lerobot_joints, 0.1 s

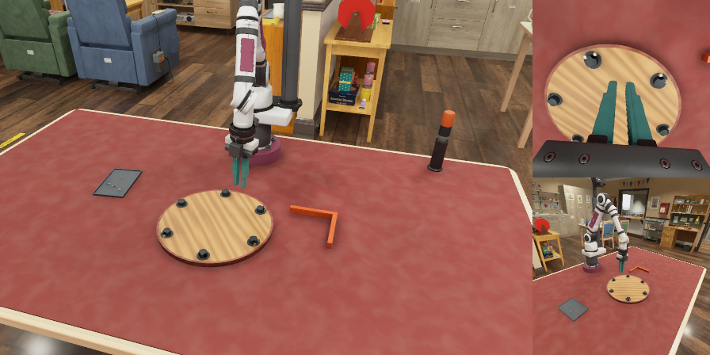R joints -11 23 128 -16 34 19, 307 45 84, 2 -6 -100, 17 98 -6, 12. Camera 1225 368 724, -81 -22 -54, -27 96 1
{"j1.pos": -11.2, "j2.pos": 22.7, "j3.pos": 127.7, "j4.pos": -16.2, "j5.pos": 33.8, "j6.pos": 19.3, "grip.pos": 15}

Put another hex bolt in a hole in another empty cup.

{"j1.pos": -0.2, "j2.pos": 23.0, "j3.pos": 127.2, "j4.pos": -15.6, "j5.pos": 35.0, "j6.pos": 10.2, "grip.pos": 14}
